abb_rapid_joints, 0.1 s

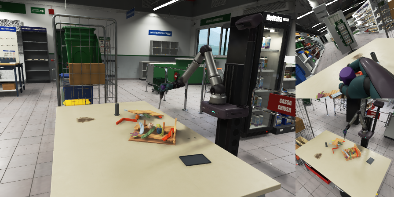R joints 85 30 22 119 91 63 -78, 425 -248 267, 64 67 -37, 76 -63 16, 2, tips 16 40 123, 23 57 124, 7 56 124, -10 43 56, -22 41 51. Torso joints 642. Base. Camera 1198 1263 573, -38 -90 -22, -92 38 3
MoveAbsJ [84.9,29.7,22.3,119.3,90.6,62.8,-78.2], vmax, fine, tool0;
g_MoveTo 2.3;
Set_thumb [15.9,39.6,122.9];
Set_index [23.0,57.4,124.2];
Set_middle [6.6,56.5,124.0];
Set_ring [-9.7,42.8,56.3];
Set_little [-21.7,41.3,51.1];
Set_torso [642.2];
Set_base [0.0,0.0,0.0];

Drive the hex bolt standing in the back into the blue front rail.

MoveAbsJ [78.8,27.9,26.1,121.1,95.3,57.9,-80.2], vmax, fine, tool0;
g_MoveTo 0.0;
Set_thumb [16.6,47.4,121.0];
Set_index [22.1,52.6,123.1];
Set_middle [6.4,54.3,122.9];
Set_ring [-9.8,42.6,56.2];
Set_little [-21.1,40.7,51.3];
